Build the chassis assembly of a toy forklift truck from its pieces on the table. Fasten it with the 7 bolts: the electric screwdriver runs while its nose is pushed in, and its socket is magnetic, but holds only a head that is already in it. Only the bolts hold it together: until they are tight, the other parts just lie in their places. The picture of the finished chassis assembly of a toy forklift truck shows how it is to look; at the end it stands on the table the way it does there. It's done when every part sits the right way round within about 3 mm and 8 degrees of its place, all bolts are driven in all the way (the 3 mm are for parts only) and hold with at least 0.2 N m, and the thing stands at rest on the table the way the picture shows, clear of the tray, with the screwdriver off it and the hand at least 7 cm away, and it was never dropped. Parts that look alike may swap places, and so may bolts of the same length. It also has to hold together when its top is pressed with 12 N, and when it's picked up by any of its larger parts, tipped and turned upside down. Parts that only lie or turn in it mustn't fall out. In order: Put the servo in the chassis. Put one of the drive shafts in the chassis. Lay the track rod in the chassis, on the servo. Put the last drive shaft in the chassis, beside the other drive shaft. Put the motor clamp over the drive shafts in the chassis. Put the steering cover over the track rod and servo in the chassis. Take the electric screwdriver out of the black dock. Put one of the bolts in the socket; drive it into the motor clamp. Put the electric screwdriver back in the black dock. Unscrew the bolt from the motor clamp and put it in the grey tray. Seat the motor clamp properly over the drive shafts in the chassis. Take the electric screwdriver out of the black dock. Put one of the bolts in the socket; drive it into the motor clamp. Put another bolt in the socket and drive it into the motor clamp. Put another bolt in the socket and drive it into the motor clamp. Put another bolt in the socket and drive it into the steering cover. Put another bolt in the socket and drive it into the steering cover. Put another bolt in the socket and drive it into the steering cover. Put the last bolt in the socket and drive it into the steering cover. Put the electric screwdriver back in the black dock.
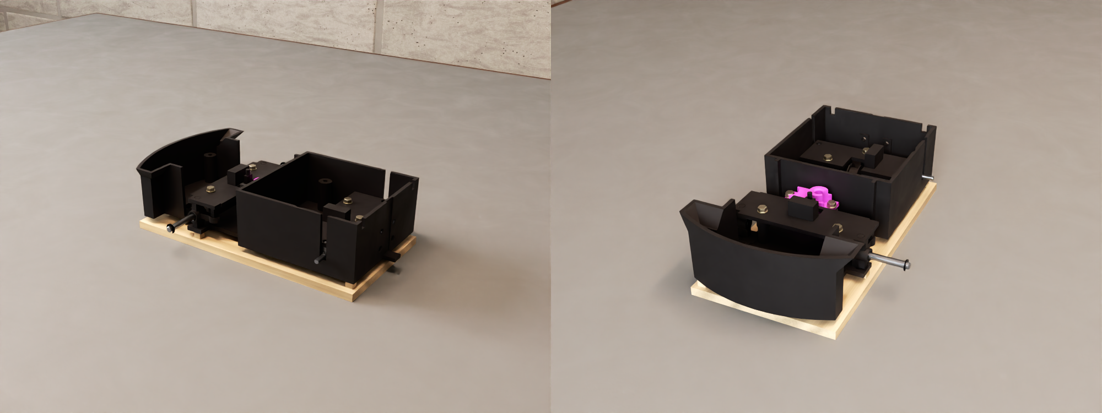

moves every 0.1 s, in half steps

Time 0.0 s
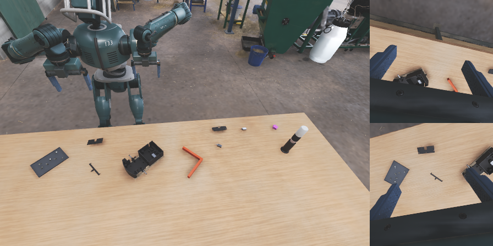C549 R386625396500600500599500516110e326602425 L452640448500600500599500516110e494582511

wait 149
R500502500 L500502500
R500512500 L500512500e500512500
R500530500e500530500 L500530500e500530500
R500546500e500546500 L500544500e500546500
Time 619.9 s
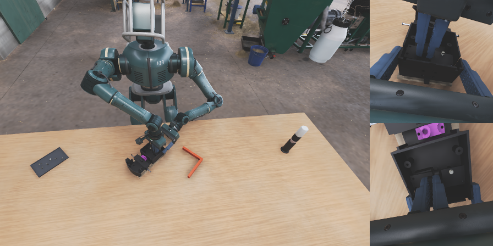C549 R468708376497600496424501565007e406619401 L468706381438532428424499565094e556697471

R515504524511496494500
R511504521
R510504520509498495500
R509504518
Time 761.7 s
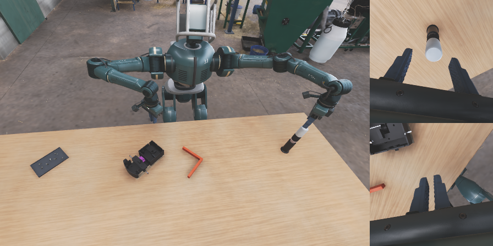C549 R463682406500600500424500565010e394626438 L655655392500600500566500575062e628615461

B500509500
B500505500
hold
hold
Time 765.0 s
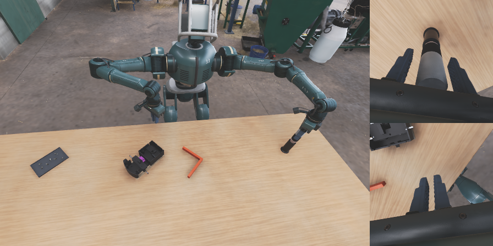C549 R465682407500600500424500565010e397626439 L657680392500600500566500575059e636625464

L501516502500500500495
L500504500
hold
hold
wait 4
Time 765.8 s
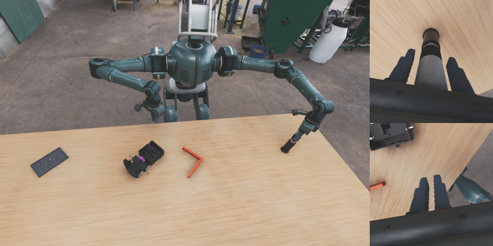C549 R465682407500600500424500565010e397626439 L657683392500600500566500575054e636626464

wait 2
L500500500500500500460
L500500500500500500460
L500500500500500500460
L500500500500500500460
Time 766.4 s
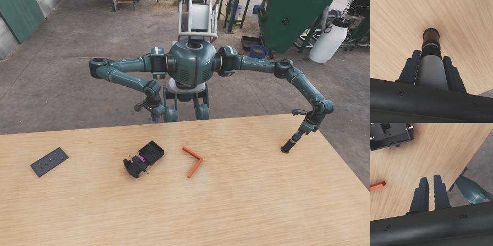C549 R465682407500600500424500565010e397626439 L657683392500600500566500575037e636626464

hold
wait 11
R498502496 L500496500
R495504482 L500482500
R489508465 L500464500
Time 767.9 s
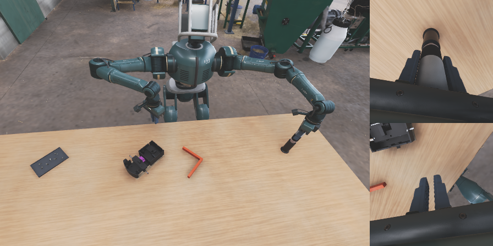C549 R465682405500600500424500565010e397626439 L657682392500600501566500576037e636625464

R481514442 L497442499
R474520423 L497432499
R472524411 L498426501e487468496
R473524408 L492426502500502500500
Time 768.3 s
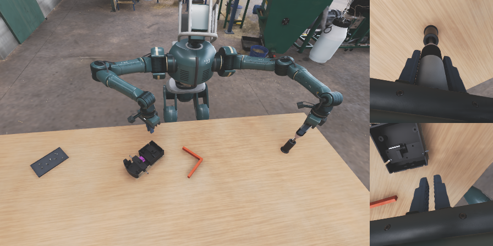C549 R460686390500600501424500566010e400628435 L657669392500600500566500575037e634620464

R474522414 L480428497500504500500
R474518423e523500475 L460438489500506500500
R480512443 L432460486500510500500
R488508463 L413480484500514500500
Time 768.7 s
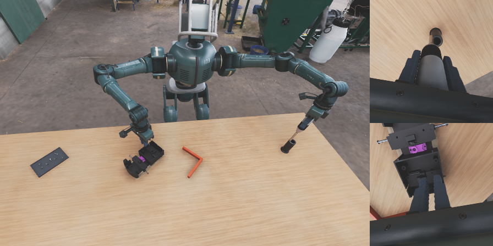C549 R455690375500600501424500565010e404628429 L651657391500600500568500573037e632614463

L403490483500516500500
R499500494 L400494480500516500500
L401498483500516500500
L404498484499516503500e481486485
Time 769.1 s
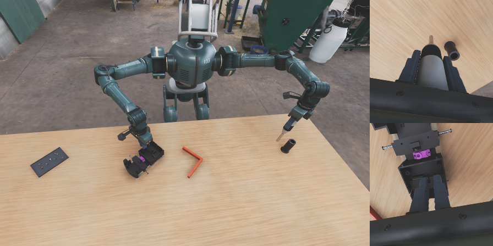C549 R454691371500600500424500565010e405628429 L630655387500600501576499565037e629612461

L403498483499516503500
L403496483500516500500
L403498483500516500500
L403500483500516500500
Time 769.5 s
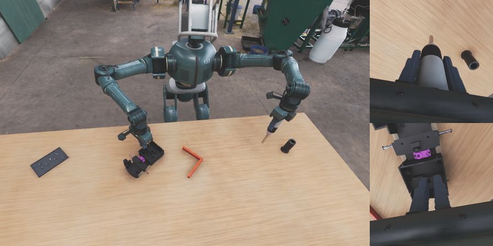C549 R454691371500600500424500565010e405629429 L606656383500600500584500554037e624609456

L403498483500516500500e458488467
L402494481500516500500
L401494479500516500500
L402496481500516500500
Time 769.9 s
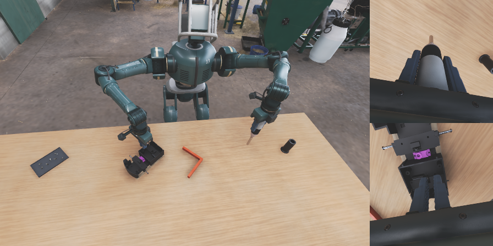C549 R454691371500600500424500565010e405629429 L587655379500600501590500544037e614607448

L401500483498516501500e447492467
L404500484498516501500
L406498483500516500500
L403498483501516502500
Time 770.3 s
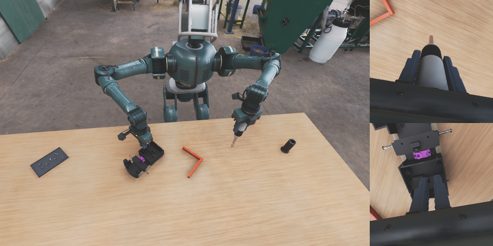C549 R454691371500600500424500565010e405629429 L564656375500600501595500532037e601607440

L400498482500516500500
L403498483500516500500e421502473
L411498485498516501500
L426496487498512501500
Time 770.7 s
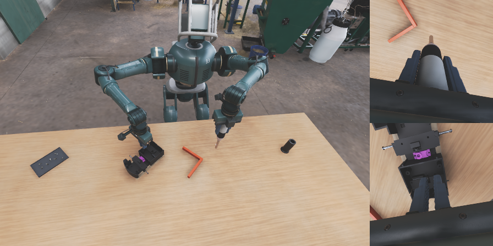C549 R454691371500600500424500565010e405629429 L543656372500600501598500520037e584608434

L445496490500508500500
L463496494500506500500
hold
hold
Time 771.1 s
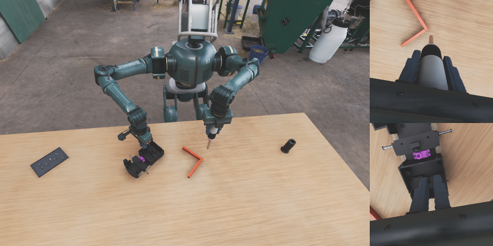C549 R454691371500600500424500565010e405629429 L534655370500600501599500515037e576610432

hold
L500498500
hold
hold
B500498500
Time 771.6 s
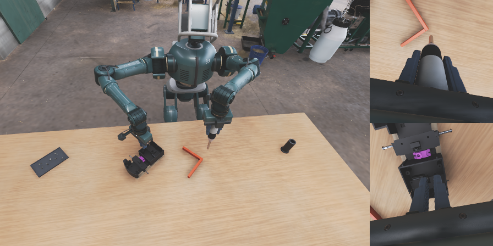C549 R454691371500600500424500565010e405629429 L534655370500600501599500516037e576610432

B500495500
B500492500
B500489500
B500486500
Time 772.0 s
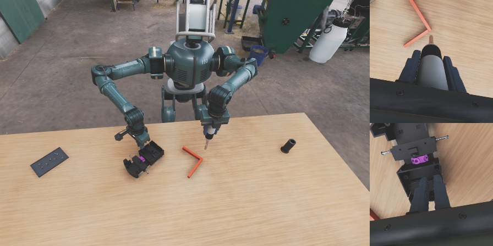C549 R450691371500600500424500565010e402629428 L531655370500600501599500516037e573610432

B500483500
B500481500
B500478500
B499476500
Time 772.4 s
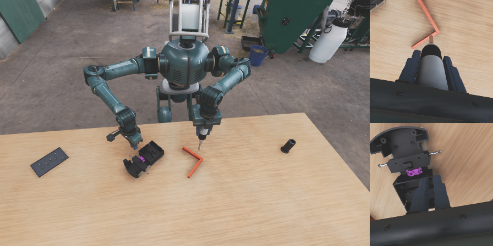C549 R441691369500600500424500565010e394629427 L522655368500600501599500516037e565610430

B499474500
B500472500
B500469500
B500467500
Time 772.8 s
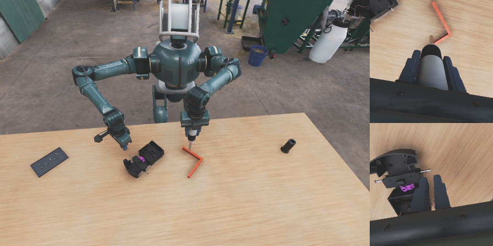C549 R429691367500600500424500565010e382629425 L509656366500600501599500516037e553610429

B500466500
B500465500
B499463500
B499462500
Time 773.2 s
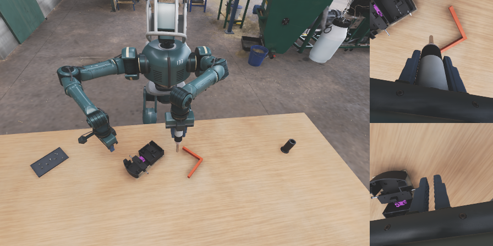C549 R415691365500600500424500565010e367629423 L496655364500600501599500516037e538610426

B499461500
B500461501
B500460501
B500461500
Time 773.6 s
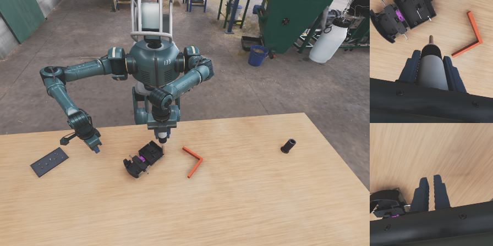C549 R396691362500600500424500565010e350629420 L477655361500600501599500516037e521610424

B499461500
B499460500
B500460500
B500461500
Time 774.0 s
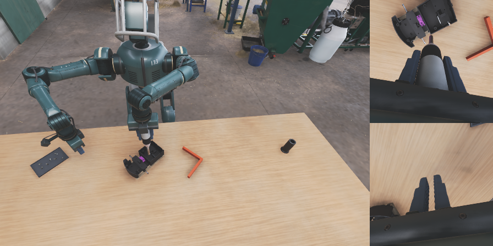C549 R379691360500600500424500565010e333629417 L460655359500600501599500516037e504610421

B500463500
R501498502 B499464500
B499465500
B500467500
